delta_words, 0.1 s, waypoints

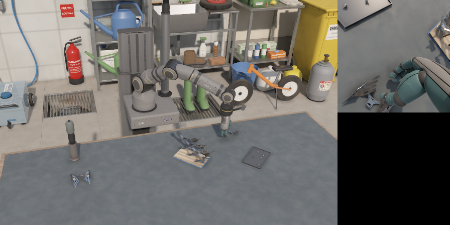R 325 1046 1549, 27 84 47, -42 54 -73, 36, tips 13 15 104, 18 64 105, 3 64 105. Base. Camera 1843, 1 52 86, 100 -1 0

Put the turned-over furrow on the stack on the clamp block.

R left 14 up 39 near 23 close 1t500500500i500499500m500499500 B500500500
